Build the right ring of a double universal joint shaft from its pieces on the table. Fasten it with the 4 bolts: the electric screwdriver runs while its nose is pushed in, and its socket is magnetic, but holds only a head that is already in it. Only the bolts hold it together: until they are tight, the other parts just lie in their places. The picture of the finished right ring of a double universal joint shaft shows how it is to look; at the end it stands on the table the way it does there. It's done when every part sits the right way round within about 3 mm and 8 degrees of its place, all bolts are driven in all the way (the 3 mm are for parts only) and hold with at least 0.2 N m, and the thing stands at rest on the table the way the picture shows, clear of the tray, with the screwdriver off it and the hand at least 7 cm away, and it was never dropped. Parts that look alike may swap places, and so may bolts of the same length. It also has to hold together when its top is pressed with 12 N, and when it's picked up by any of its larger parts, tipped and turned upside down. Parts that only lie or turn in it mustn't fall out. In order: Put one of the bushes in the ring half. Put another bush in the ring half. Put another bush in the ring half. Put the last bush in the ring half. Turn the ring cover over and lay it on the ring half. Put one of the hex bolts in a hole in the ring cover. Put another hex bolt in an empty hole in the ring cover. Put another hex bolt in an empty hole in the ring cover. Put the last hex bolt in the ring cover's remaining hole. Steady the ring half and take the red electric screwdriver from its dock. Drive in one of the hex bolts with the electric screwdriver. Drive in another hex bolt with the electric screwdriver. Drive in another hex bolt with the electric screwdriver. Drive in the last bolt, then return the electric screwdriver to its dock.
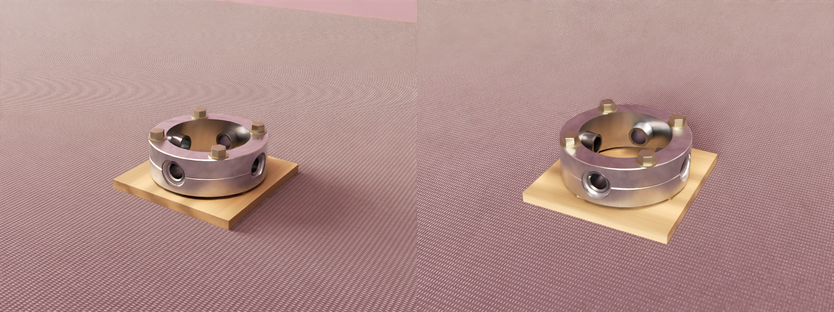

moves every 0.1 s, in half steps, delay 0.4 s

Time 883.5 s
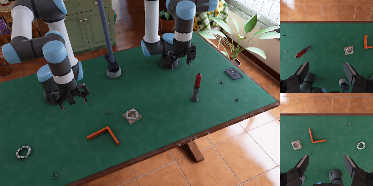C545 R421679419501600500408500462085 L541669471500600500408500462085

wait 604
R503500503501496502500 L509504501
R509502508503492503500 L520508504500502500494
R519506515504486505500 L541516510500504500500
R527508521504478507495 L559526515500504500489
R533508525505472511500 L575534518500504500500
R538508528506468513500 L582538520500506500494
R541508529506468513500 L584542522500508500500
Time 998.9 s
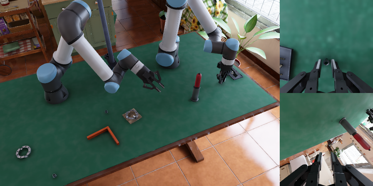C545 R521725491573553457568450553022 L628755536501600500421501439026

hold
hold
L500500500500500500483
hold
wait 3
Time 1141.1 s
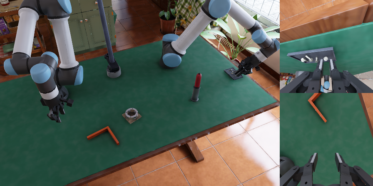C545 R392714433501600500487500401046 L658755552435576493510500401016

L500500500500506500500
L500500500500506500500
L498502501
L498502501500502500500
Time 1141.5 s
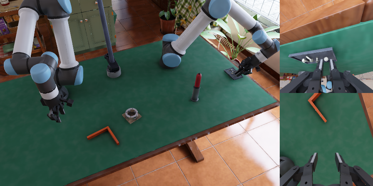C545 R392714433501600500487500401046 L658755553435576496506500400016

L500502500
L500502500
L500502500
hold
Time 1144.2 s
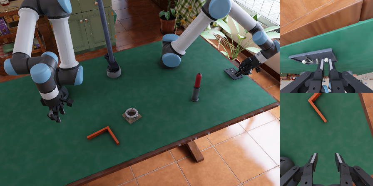C545 R392714433501600500487500401046 L658756553435576498502500400011

L440454496501514489500
L412476494499522484500
L404482494500524479500
L404484494497522478500
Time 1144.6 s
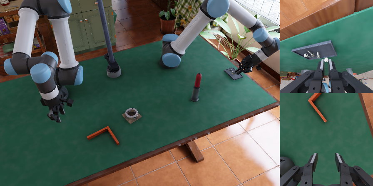C545 R392714433501600500487500401046 L657749553435576498502499400011

L401484493495524478500
L400484494496524480500
L401482491496522480500
L402482489494522481500
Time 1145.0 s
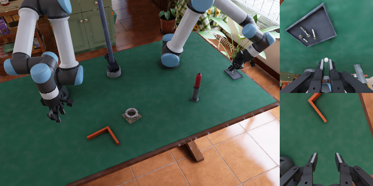C545 R392714433500600500487500401046 L641741552445583507488500401011

L403484484494524481500
L402486481492524482500
L400486477490524482500
L402488476488524483500
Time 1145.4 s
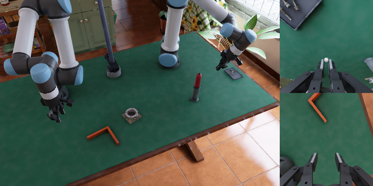C545 R392714433500600500487500401046 L618738550460591512471500404011

L404490474488524483500
L407492471488524483500
L406494467487524485500
L406494467485524486500
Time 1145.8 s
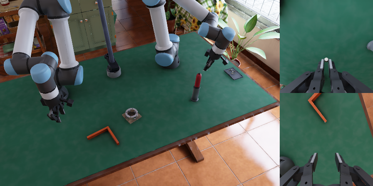C545 R392714433500600500487500401046 L597735545477597512453500411011

L406494467483524486500
L405496465483524486500
L405494465483524486500
L406494462482524489500
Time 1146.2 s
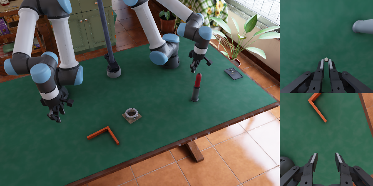C545 R392714433500600500487500401046 L575733539493600507438501422011

L407496458480524490500
L408498455482526491500
L410498453481526491500
L410498448479524492500
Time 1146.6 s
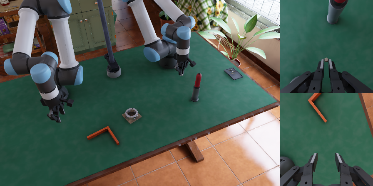C545 R392714433500600500487500401046 L555732531506600496424501435011

L412502446479524492500
L411504442479524494500
L410504440479524494500
L411504438479524494500
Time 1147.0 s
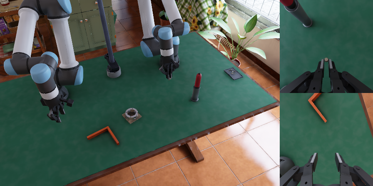C545 R392714433500600500487500401046 L534731522512597481413501450011

L415508435478526496500
L418510431479526498500
L418508431477524499500
L418508431477524499500
